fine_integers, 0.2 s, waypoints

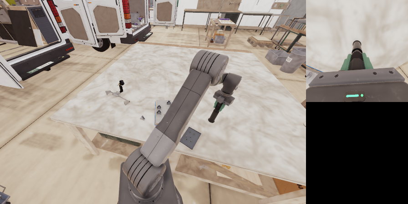R 422 -545 143, -1 0 -100, -88 -47 0, 32. Base. Camera -86 -14 736, 73 -9 -68, -13 -99 0
42172,-54471,14272,-26902,16217,131,3234,0,0,0

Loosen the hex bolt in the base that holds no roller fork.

42176,-54356,14235,-26902,16219,149,5034,9,16,2
